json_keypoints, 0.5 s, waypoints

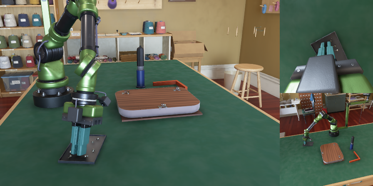R 132 -467 22, -17 -28 -95, -85 52 0, 9. Camera 200 -1078 375, 15 94 -32, 99 -16 -1
{"arm": {"points": [152.4, -433.6, 135.1, 144.2, -474.5, 21.7, 119.7, -459.6, 21.7]}}

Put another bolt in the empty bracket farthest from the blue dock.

{"arm": {"points": [152.3, -434.3, 131.4, 142.9, -473.7, 17.7, 120.9, -460.4, 17.8]}}
